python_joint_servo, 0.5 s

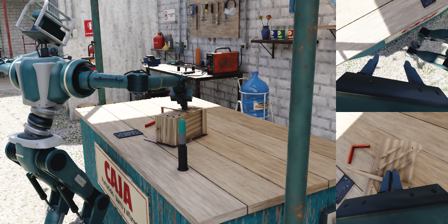R joints 93 89 -99 93 -78 46 -19, 500 -496 177, 59 20 -78, 31 -95 0, 6. L joints 106 81 -89 113 -69 88 -36, 391 324 273, 11 -32 -94, -94 -34 0, 69. Torso joints 359. Base. Camera -1024 -1475 599, 79 56 -24, 57 -82 -3
right.servo_j([1.620, 1.547, -1.732, 1.623, -1.370, 0.803, -0.330])
right.gripper.move(0.006)
left.servo_j([1.847, 1.418, -1.556, 1.980, -1.211, 1.539, -0.621])
left.gripper.move(0.069)
torso.move(0.359)
base.move(0.000, 0.000, 0.000)

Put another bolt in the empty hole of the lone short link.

right.servo_j([1.609, 1.545, -1.739, 1.620, -1.365, 0.786, -0.337])
right.gripper.move(0.000)
